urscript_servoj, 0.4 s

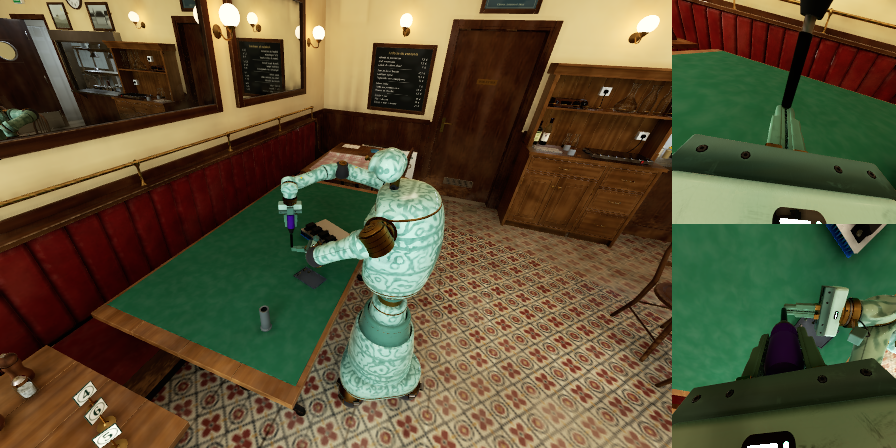R joints 107 2 -105 63 -104 98 -91, 551 2 253, 1 0 -100, -87 -50 0, 37. L joints 63 -3 -112 72 25 -125 -18, 540 -1 101, 96 26 -10, 26 -97 0, 1. Torso joints 329. Base. Camera -81 1052 996, 30 -80 -52, -93 -37 4
servoj([1.8757, 0.0419, -1.8372, 1.1066, -1.8201, 1.7052, -1.5946]) # right
rq_move(170) # right
servoj([1.0912, -0.0546, -1.9606, 1.2629, 0.4423, -2.1875, -0.3146]) # left
rq_move(253) # left
set_torso([0.329])
set_base([0.000, 0.000, 0.0000])

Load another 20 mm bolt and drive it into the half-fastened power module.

servoj([1.8694, 0.0441, -1.8366, 1.1071, -1.8171, 1.7036, -1.5937]) # right
rq_move(192) # right
servoj([1.0891, -0.0570, -1.9642, 1.2547, 0.4346, -2.1907, -0.3111]) # left
rq_move(196) # left
set_base([0.000, 0.000, -0.0001])
